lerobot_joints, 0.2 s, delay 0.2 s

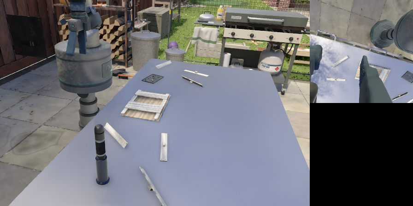R joints 64 13 119 0 47 -64, 220 -394 332, 0 0 -100, 0 100 0, 90. Torso joints 255. Base. Camera 828 -1430 668, -21 87 -45, 97 26 4
{"j1.pos": 64.3, "j2.pos": 13.5, "j3.pos": 119.4, "j4.pos": -0.1, "j5.pos": 47.2, "j6.pos": -64.2, "grip.pos": 100, "t1.pos": 255.0, "forward.pos": 0.0, "left.pos": 0.0, "turn_left.pos": 0.0}

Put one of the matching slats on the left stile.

{"j1.pos": 64.2, "j2.pos": 13.3, "j3.pos": 119.2, "j4.pos": -0.1, "j5.pos": 47.5, "j6.pos": -64.2, "grip.pos": 100, "t1.pos": 232.6, "forward.pos": 0.0, "left.pos": 0.0, "turn_left.pos": 0.0}
